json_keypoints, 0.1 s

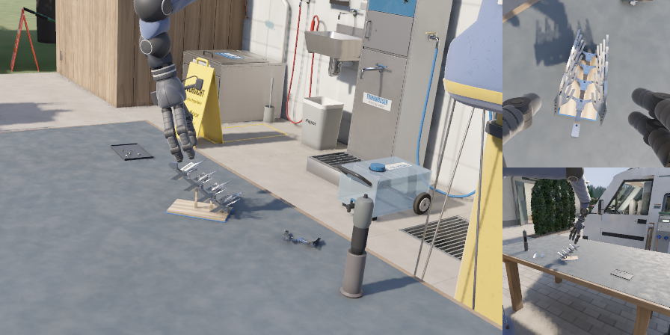R 578 -623 176, -22 29 -93, 76 65 2, 104, tips 0 -64 177, 15 62 178, -15 62 178. Base. Camera 1582 558 657, -69 -65 -32, -71 70 8
{"arm": {"points": [603.9, -657.4, 287.6, 531.1, -663.5, 174.1, 624.5, -582.6, 177.2], "thumb": [0.0, -64.0, 176.6], "index": [15.2, 61.9, 177.8], "middle": [-15.2, 62.3, 177.9]}, "base": [0.0, 0.0, 0.000]}

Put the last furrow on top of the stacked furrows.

{"arm": {"points": [595.5, -637.3, 293.3, 536.3, -654.9, 173.1, 605.9, -553.5, 187.9], "thumb": [0.0, -63.7, 176.6], "index": [15.2, 62.3, 177.8], "middle": [-15.2, 62.7, 177.9]}}
